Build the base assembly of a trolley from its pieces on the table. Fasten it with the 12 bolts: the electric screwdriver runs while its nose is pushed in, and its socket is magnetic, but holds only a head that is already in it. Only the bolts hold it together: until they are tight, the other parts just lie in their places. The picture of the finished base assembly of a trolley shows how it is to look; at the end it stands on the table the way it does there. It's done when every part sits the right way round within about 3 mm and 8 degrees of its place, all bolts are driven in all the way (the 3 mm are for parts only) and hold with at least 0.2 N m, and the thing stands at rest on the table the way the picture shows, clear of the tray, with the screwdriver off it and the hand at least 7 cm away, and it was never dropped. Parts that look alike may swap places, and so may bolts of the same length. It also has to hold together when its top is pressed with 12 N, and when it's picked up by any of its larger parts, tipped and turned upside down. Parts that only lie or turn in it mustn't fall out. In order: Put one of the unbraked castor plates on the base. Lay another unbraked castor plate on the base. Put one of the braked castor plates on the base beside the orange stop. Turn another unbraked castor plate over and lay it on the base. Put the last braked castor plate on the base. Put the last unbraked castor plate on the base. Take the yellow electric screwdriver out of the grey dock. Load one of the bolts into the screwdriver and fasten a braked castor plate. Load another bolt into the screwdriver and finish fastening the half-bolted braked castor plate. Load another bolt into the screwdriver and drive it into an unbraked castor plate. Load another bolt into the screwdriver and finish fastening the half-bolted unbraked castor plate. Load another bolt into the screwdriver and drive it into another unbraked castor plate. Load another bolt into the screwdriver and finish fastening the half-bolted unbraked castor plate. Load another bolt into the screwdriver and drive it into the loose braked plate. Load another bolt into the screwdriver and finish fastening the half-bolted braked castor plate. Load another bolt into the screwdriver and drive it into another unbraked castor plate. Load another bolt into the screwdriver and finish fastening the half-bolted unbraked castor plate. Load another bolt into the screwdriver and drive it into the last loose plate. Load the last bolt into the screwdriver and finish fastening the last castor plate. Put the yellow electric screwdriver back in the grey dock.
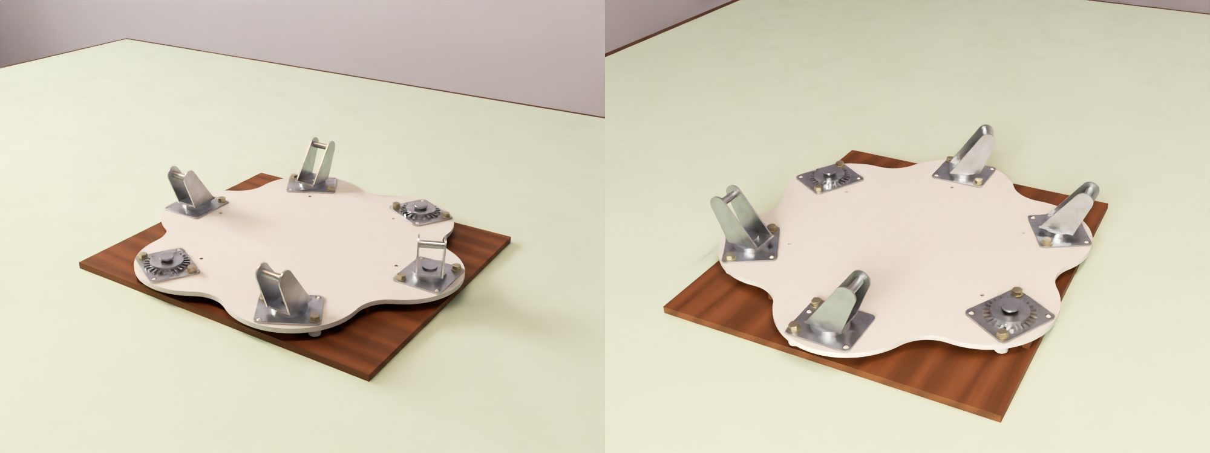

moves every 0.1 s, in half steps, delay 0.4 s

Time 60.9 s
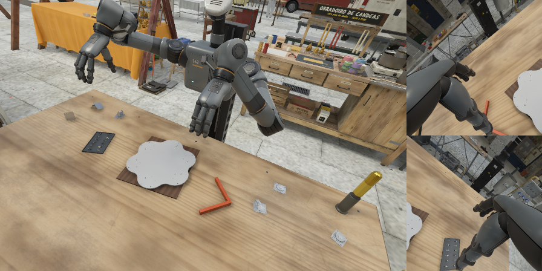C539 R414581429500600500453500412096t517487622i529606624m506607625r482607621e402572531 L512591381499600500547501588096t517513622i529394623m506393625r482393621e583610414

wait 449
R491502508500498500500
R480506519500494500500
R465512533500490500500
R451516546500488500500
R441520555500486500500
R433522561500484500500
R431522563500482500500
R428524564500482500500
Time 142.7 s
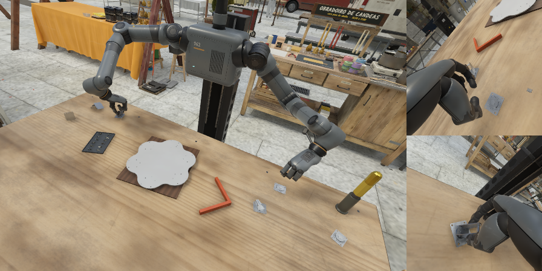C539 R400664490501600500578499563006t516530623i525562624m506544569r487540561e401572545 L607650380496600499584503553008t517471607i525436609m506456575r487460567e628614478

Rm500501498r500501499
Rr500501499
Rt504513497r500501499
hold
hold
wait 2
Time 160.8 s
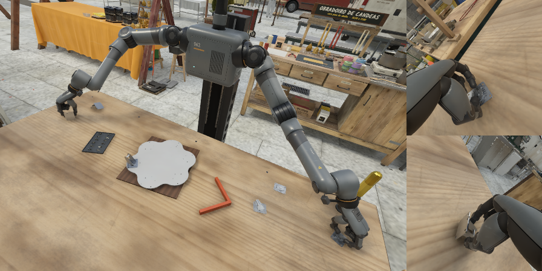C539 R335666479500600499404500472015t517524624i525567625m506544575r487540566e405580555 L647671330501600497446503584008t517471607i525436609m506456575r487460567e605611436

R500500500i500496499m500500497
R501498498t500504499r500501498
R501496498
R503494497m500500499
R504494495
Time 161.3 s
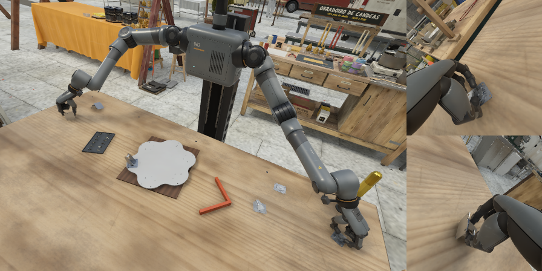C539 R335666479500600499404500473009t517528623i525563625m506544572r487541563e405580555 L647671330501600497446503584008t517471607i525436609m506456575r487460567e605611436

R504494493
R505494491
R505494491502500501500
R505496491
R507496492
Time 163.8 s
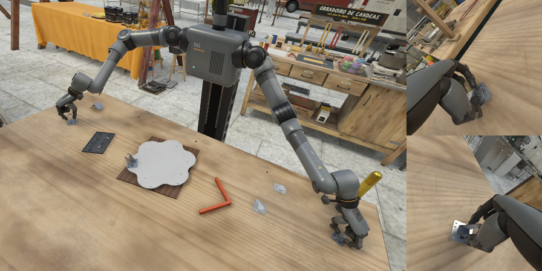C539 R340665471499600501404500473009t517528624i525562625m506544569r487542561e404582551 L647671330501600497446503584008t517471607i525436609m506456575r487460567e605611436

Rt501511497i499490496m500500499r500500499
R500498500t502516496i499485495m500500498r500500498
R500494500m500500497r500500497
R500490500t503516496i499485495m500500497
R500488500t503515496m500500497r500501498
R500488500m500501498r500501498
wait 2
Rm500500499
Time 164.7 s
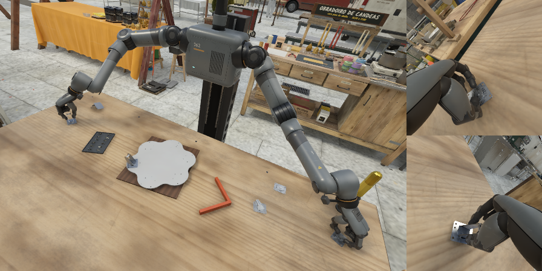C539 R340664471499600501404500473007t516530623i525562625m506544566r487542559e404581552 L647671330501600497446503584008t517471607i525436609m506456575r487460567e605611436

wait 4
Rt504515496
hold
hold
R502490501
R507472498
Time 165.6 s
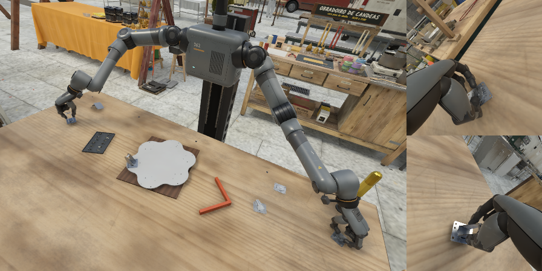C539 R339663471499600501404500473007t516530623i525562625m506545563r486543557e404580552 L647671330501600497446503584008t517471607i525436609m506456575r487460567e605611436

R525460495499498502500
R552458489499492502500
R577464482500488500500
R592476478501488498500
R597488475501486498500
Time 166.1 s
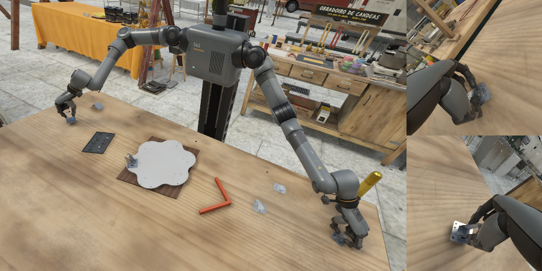C539 R340660470499600501404500473007t516529623i525562625m506545563r486543557e404579553 L647671330501600497446503584008t517471607i525436609m506456575r487460567e605611436

R600496474500486500500
R602500475500486500500e500496500
R604500475501486498500
R604500475499486498500
R606504476499486498500
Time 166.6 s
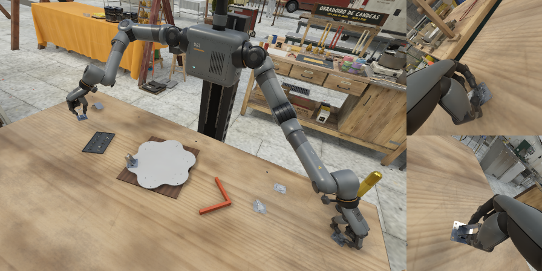C539 R361652465498600501407499463007t516529623i525562625m506545563r486543557e404571558 L647671330501600497446503584008t517471607i525436609m506456575r487460567e605611436

R604500475500486500500
R601500476500486500500
R601500476501484498500
R602500475501484498500e501540471
R600500474500486500500
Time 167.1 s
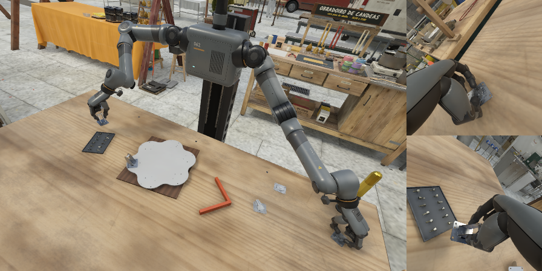C539 R390652458499600500413499451007t516529623i525562625m506545563r486543557e404574557 L647671330501600497446503584008t517471607i525436609m506456575r487460567e605611436

R602500475500486500500
R601500476500486500500
R602500475499486498500e513552450
R602500475499486498500t504515496
R602500475501486498500
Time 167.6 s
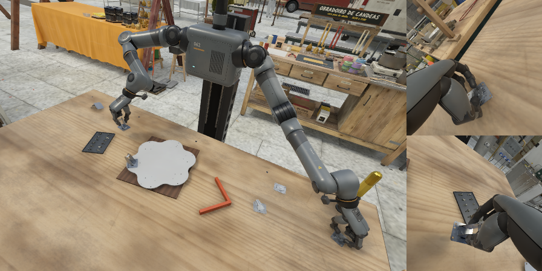C539 R418652452498600500421498439007t516529623i525562625m506545563r486543557e405586550 L647671330501600497446503584008t517471607i525436609m506456575r487460567e605611436

R604500475500486500500e527552433
R604500475500486500500
R602502475501486498500
R600504474499486498500e542536431
R588510479498488499500
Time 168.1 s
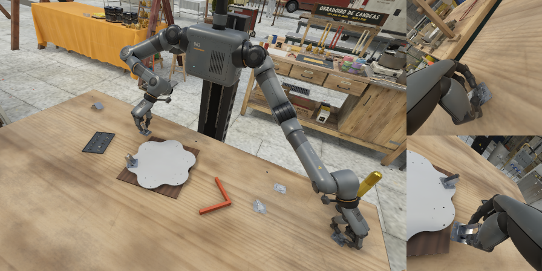C539 R446652445499600499429499429007t517529623i525562625m506545563r486543557e410602536 L647671330501600497446503584008t517471607i525436609m506456575r487460567e605611436

R568518483500490500500
R545524491501494498500
R520526498
R504522501
R499510502500498500500
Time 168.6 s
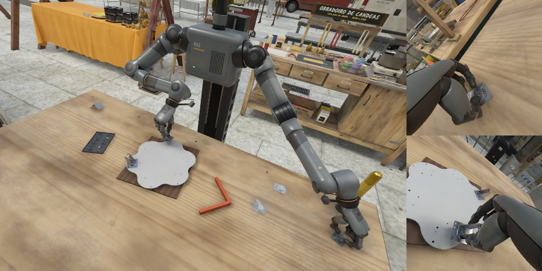C539 R474654438499600498439498421007t517529623i525562625m506545563r486543557e420613518 L647671330501600497446503584008t517471607i525436609m506456575r487460567e605611436

hold
hold
hold
hold
hold
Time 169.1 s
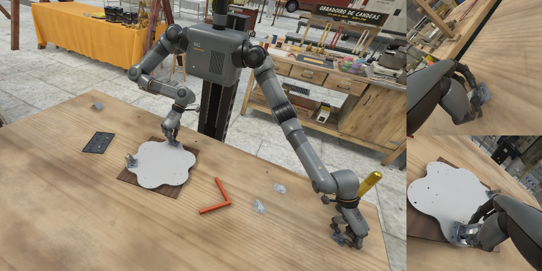C539 R480659437500600499442499419007t517529623i525562625m506545563r486543557e424616515 L647671330501600497446503584008t517471607i525436609m506456575r487460567e605611436

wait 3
R499504502500496500500
R499506502
R499506502498498499500
R498504499
R498504499
R500504500
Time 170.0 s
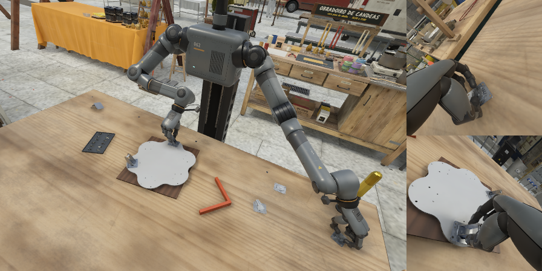C539 R480660437500600499443499418007t517529623i525562625m506545563r486543557e423616515 L647671330501600497446503584008t517471607i525436609m506456575r487460567e605611436

Rt503514496i499486495
Rt502514496
hold
hold
hold
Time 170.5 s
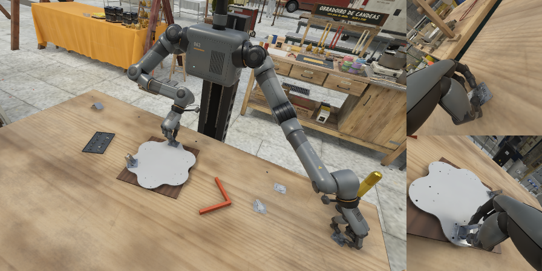C539 R480661437500600498443498418002t516532623i524558624m506545563r486543557e423616516 L647671330501600497446503584008t517471607i525436609m506456575r487460567e605611436

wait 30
Rt503514496
hold
hold
hold
hold
hold
hold
hold
hold
hold
L500502500
L500504500
L498504499
L498504499
L500504500
L500506500
L500506500
R500500500t504513496 L500500500
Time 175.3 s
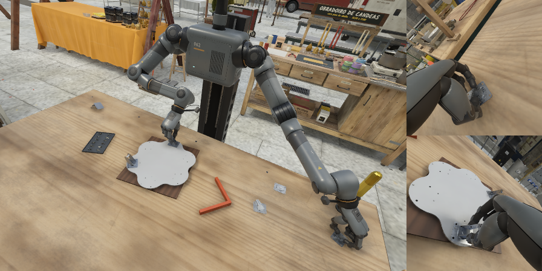C539 R480661437500600498443498418002t516532623i524558624m506545563r486543557e423616516 L647672330501600497446503584008t517471607i525436609m506456575r487460567e605611436

hold
hold
Rt504515496i499486495 Lt500501501
hold
Ri499486494
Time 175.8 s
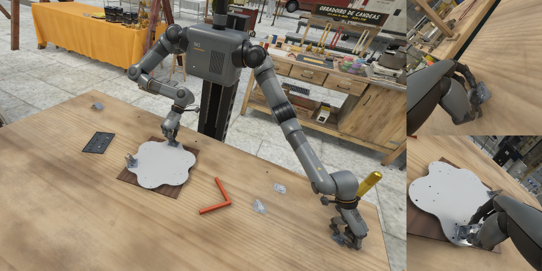C539 R480661437500600498443498418002t516533623i524558624m506545563r486543557e423616516 L647672330501600497446503584008t517471607i525436609m506456575r487460567e605611435

Rt503513496i499487495
Rt503511497i499489496 Lt500499501i500501500
Rt503509497i499491496 Lt499500500
Rt503508498i499492497 Lt500497499i500503499m500500498r500500498
Lt501496498i500504498m500500497r500500497
Rt503511497i499489496 Lt501496499m500500497r500500497
Rt503513496i499487495 Lt500497499i500502499m500500497r500500497
Rt503514496 L500500500i500502500m500500497r500500497
Lt500499500i500501501m500500497r500500497
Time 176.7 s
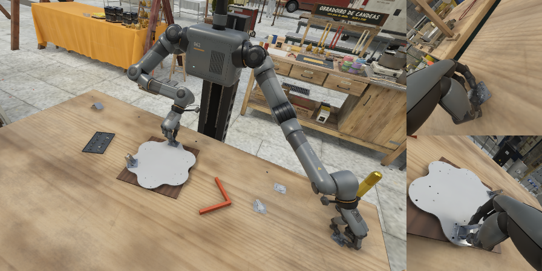C539 R480661437500600498443498418003t517532623i524558624m506545563r486543557e423616516 L647672330501600497446503584006t517469607i525438608m506456574r487460566e605611435

Lm500500497r500500497
Rt503513496 L500502500t500499500i500501500m500500497r500499498
Lt500498500i500502500m500500497
Lr500499499
Lt500497500r500499499
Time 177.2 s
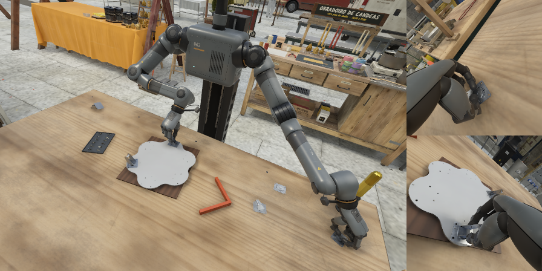C539 R480661437500600498443498418002t517532623i524558624m506545563r486543557e423616516 L647672330501600497446503584001t518466606i525442607m506456569r487460561e605611435

Li500502499
hold
Lm500500501
hold
L500500500
hold
L500502500t501497499i500503499m500500499
Lr500499499
Lm500499498
Lm500499498r500499498
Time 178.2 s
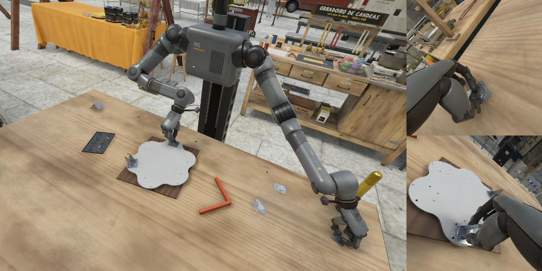C539 R480660437500600498443498418002t516532623i524558624m506545563r486543557e423616516 L647672330501600497446503584000t517464606i525443608m506456567r487458559e605611436

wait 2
Le489502495
Rt504513496 L500500500
L500496500
L500490500
Ri499487495 L500484500
Rt504514496 L502484501t501496499i500503499
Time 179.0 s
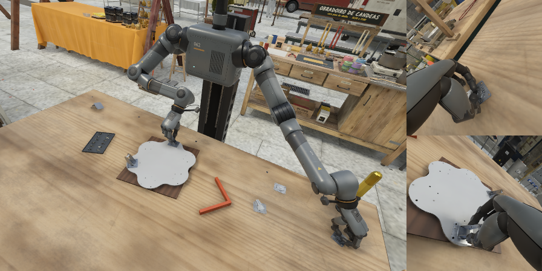C539 R480660437500600498443498418002t516532623i524558624m506545563r486543557e423616516 L647672330500600497446503584000t517464606i525443608m506455564r486457556e604611435

Lt500496499
Rt503514496
Li500504498
hold
hold
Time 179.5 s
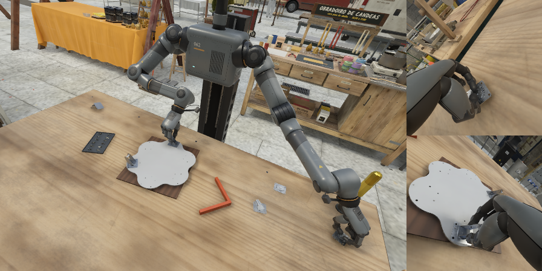C539 R480661437500600498443498418002t517532623i524558624m506545563r486543557e423616516 L647669330501600497446503584000t518464607i525443608m506455564r486457556e604611436

Rt504513496
hold
hold
Rt503513496
hold
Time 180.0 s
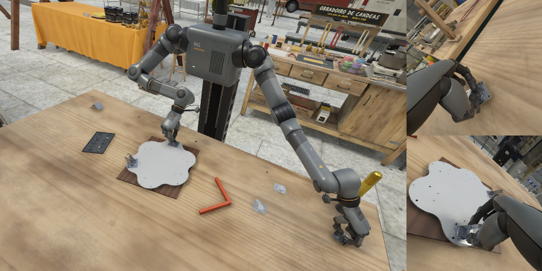C539 R480661437500600498444498418002t517532623i524558624m506545563r486543557e423616516 L647669330501600497446503584000t517464607i525444608m506455564r486457556e604611436

hold
Lt502496498
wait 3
Rt503511497i499490496 L498498499
Rt501504499i500496499 L498486499500502500500
Rt500499500i500501500 L498472501
Rt500499500i500501500 L493460504500504500500
R500498500t500498500i500502500 L483456507500510500500
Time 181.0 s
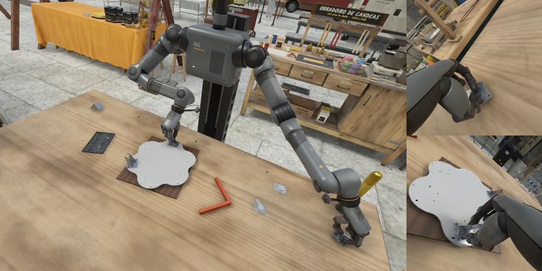C539 R480661437500600498443498418002t517532623i524558624m506545563r486543557e423616516 L647669330501600497446503584000t517464607i525444608m506455564r486457556e604611436

R500484500t500498500i500502500 L469456512500518500500
R498464501 L455462516502524501500
R493444504t501494500i501507500m500499503r500499503 L447470517501530502500t501496498
R483434507t500489500i501513500m500499507r500498506 L442478520501534502500t500498500i500502500m500500499
R458444523499496498500t500489500i501513500m500498507r500498506e460468534 L439486523502536501500
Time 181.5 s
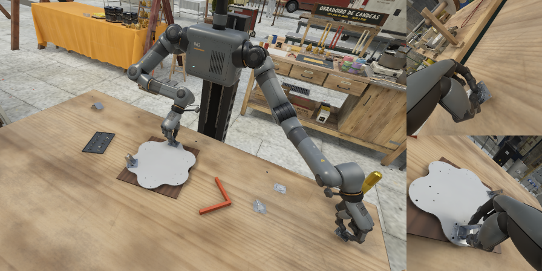C539 R480660437500600498443498418006t516530623i525560625m506545563r486543557e423616516 L645661330501600496450503586000t517464607i525444608m506455564r486457556e607613439

R505514497500500500500t500493500m500500507r500499506 L514504496500492500500t500498500
R529536486m500500505r500500504 Li500502499
Rr500500503 Lt500497499
Ri500501500m500500502
Li500502499
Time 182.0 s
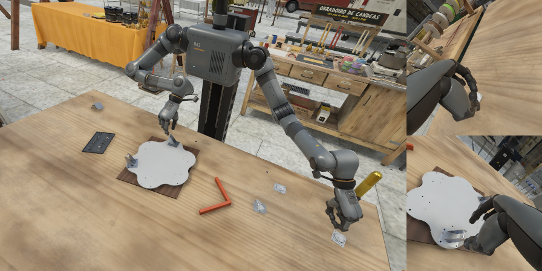C539 R475647439501600498444498417022t516519623i526572625m506543569r487540562e418612519 L630654335500600497477503597000t518460606i524447607m506455563r486457556e610617448

hold
hold
Lt500501500i500499500m500501503r500501502
Lt500507501i501494501m500502507r500502506
Lt500511502i501490502m500499508r500501507
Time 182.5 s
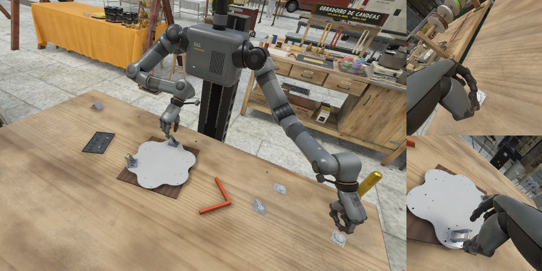C539 R478651437500600498444498417027t517516623i526576625m506543575r487540566e422614515 L636655334500600497466503594000t518459606i524448607m506455563r486457556e609616445

Lm500500509r500501506
Lr500501505
Li500498500
hold
hold
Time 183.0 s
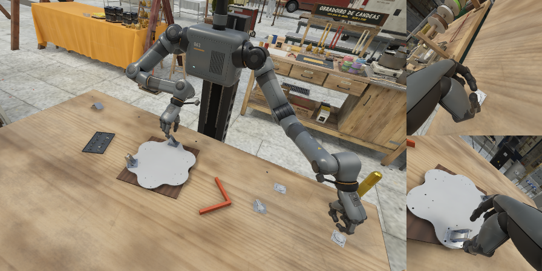C539 R478651437500600498444498417027t517516623i526576625m506543575r487540566e422614516 L635655333500600497467503594003t518467607i525440609m506456570r487459563e609616445

hold
hold
hold
L500498500
L500486500
L499474502
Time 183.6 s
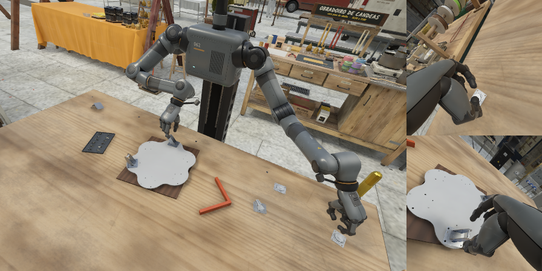C539 R478651437500600498444498417027t517516623i526576625m506543575r487540566e422614516 L635655333500600497467503594007t518470608i525437609m506456575r487460567e609616445

L499466502
L500462500
L500468500
L500478500
L500488500
hold
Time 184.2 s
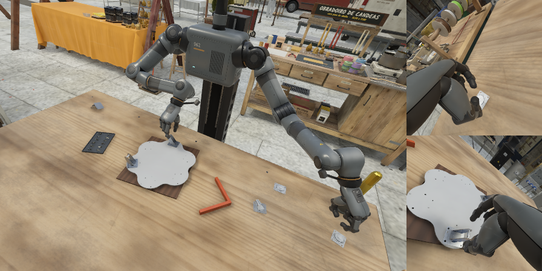C539 R478651437500600498444498417027t517516623i526576625m506543575r487540566e422614516 L635649334500600497466503594007t518470608i525437609m506456575r487460567e610616445

hold
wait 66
L502502499500496500500t500501500
L509508497500486500500
L517514493500474500500
L526520491498462499500
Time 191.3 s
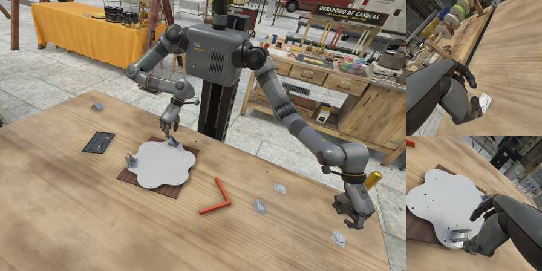C539 R478651437500600498444498417027t517516623i526576625m506543575r487540566e422614516 L635645334500600497467503594007t518470608i525437609m506456575r487460567e611614444

L530524490499456498500
L530524490501458498500
L526518491499466498500
L518510495499476498500
L509506497500486500500
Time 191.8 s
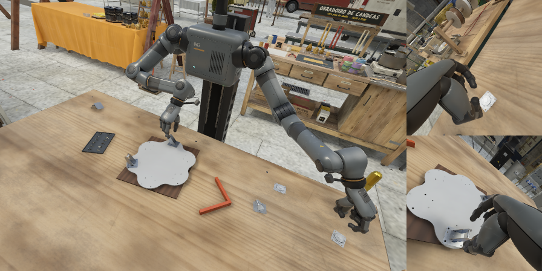C539 R478651437500600498444498417027t517516623i526576625m506543575r487540566e422614516 L640649332500600496446503584008t517471608i525437609m506456575r487460567e608614442

L504502499500494500500
hold
hold
hold
hold
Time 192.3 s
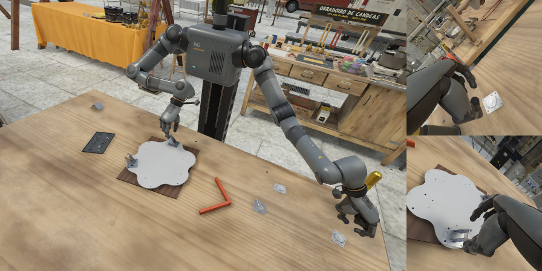C539 R478651437500600498444498417027t517516623i526576625m506543575r487540566e422614516 L645653330501600497427503568008t517471608i525437609m506456575r487460567e604611436

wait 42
R500498500 L500502500
R500482500 L500516500
R495464503 L501532498
R468470515499498498500 L501548498500498500500
R438484531498496493500 L500556500
R417494546497494491500e442446608 L498550501
R410498548497494491500 L498536501
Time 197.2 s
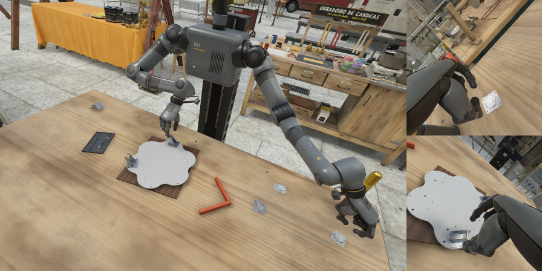C539 R478648437500600498444498417027t517516623i526576625m506543575r487540566e422614515 L645655330502600497427503568008t517471608i525437609m506456575r487460567e604612436

R425500540497494491500e471446608 L499524502
R447500530498494493500e517508603 L502518501
R455498524499496496500e560564600 L502512499
R448500528499498496500e589582600 L502510501
R428502539498496493500e609578602
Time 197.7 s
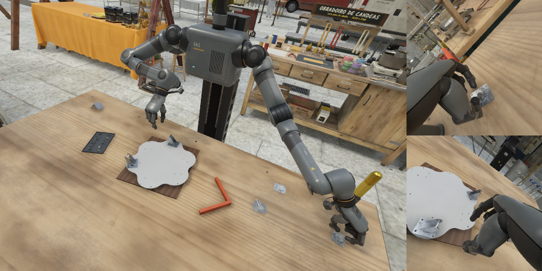C539 R459645447507600496447500415027t517516623i526576625m506543575r487540566e410603536 L645668330502600497427503568008t517471608i525437609m506456575r487460567e601612434

R408502547498496493500e590540594
R401502551497496491500
R404502548497494491500e511462566
R404502546499494491500
R406500547499494491500
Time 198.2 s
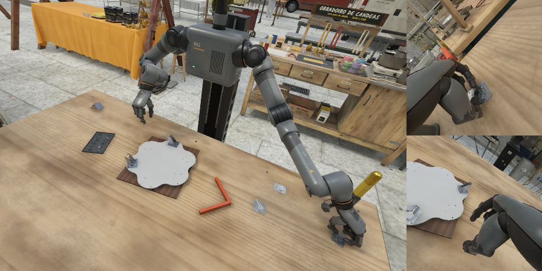C539 R443645456515599494452502412027t517516623i526576625m506543575r487540566e427615564 L646670330502600497427503568008t517471608i525437609m506456575r487460567e600611434

R406500549499494491500
R408500549499494489500 L500500500
R408500549499494489500
R408500549497494489500
R408500549499494489500
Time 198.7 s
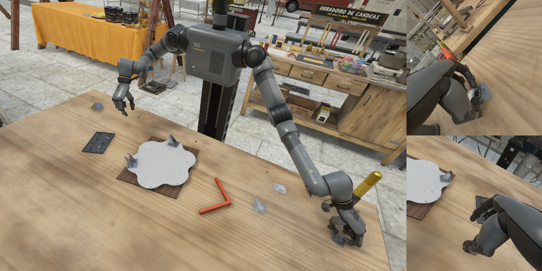C539 R417645469525597493458505410027t517516623i526576625m506543575r487540566e432607582 L645670330502600497427504568008t517471608i525437609m506456575r487460567e600612434

R408500549499494489500
R408502547499494489500
R406502547499492489500
R406502549499492489500
R408502549501494490500
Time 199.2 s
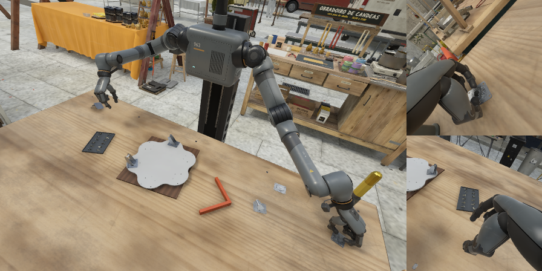C539 R392645483535593493464507407027t517516623i526576625m506543575r487540566e430601585 L645670330502600497427504568008t517471608i525437609m506456575r487460567e600612434

R408506549501494490500
R412514548501494490500
R419528546500494492500
R430542544500494492500
R463562531502496494500
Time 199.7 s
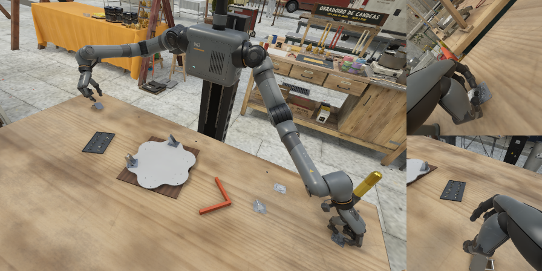C539 R366645496545589495471509405027t517516623i526576625m506543575r487540566e422599576 L645670330502600497427504568008t517471608i525437609m506456575r487460567e600612434

R499576516503498497500
R514570508
R516550503
R515536500
R511526499
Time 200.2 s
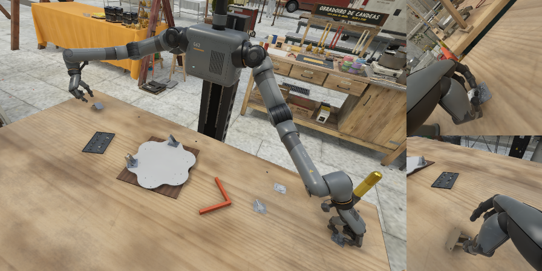C539 R351659507553584497477511403027t517516623i526576625m506543575r487540566e411599555 L645670330502600497427504568008t517471608i525437609m506456575r487460567e600612434

R506514500
hold
hold
hold
hold
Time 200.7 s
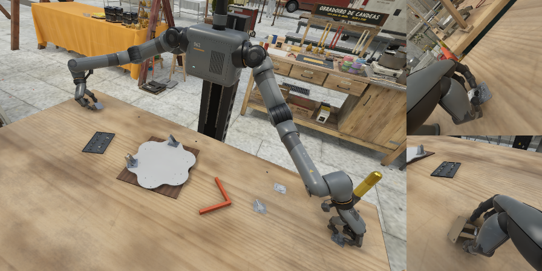C539 R354668507553585498477512403027t517516623i526576625m506543575r487540566e413603555 L645670330502600497426504568008t517471608i525437609m506456575r487460567e600612434

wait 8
L501502498
L501504498
L501504498
L500504500
L500504500
L500506500
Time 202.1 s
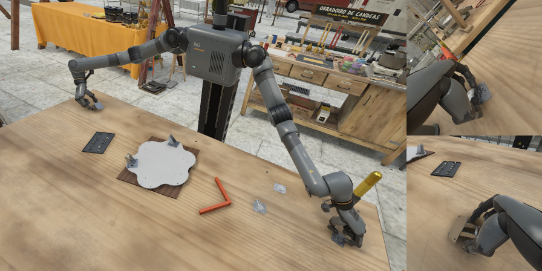C539 R354668507553585498477512403027t517516623i526576625m506543575r487540566e413603555 L645671330502600497427504568008t517471608i525437609m506456575r487460567e600611433

L500504500
L502506501
L502508501
L500500500
Lt499500500
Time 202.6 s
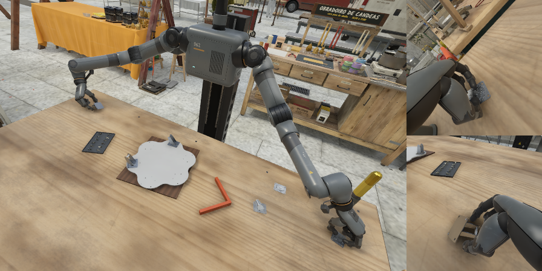C539 R354668507553585498477512403027t517516623i526576625m506543575r487540566e413603555 L645672330502600497427504568008t517471608i525437609m506456575r487460567e600611433

hold
hold
hold
hold
hold
